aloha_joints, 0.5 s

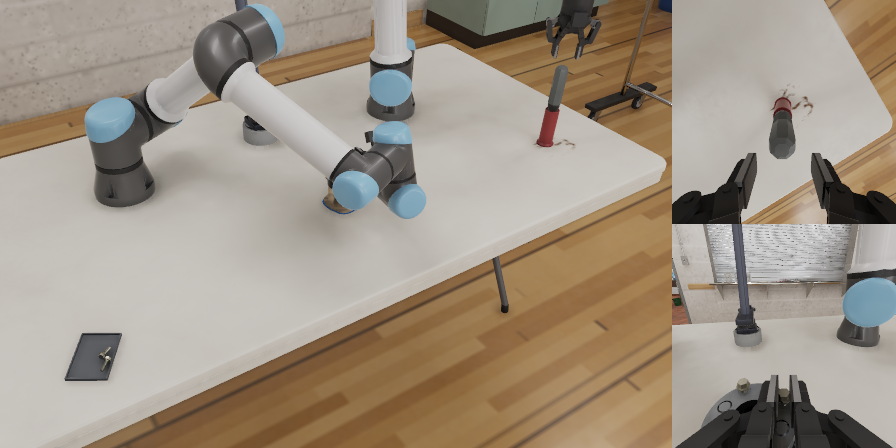R joints 26 51 63 36 53 7, 406 57 137, -97 19 -17, 20 98 0, 10. L joints -50 -4 104 99 90 -88, 454 685 282, 1 0 -100, 61 80 0, 50. Camera 1531 -727 985, -66 43 -61, 54 84 1
[-0.878, -0.078, 1.815, 1.735, 1.571, -1.529, 0.59, 0.452, 0.884, 1.102, 0.628, 0.932, 0.128, 0.12]

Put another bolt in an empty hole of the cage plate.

[-0.879, -0.078, 1.815, 1.735, 1.570, -1.530, 0.59, 0.451, 0.892, 1.100, 0.623, 0.930, 0.118, 0.28]
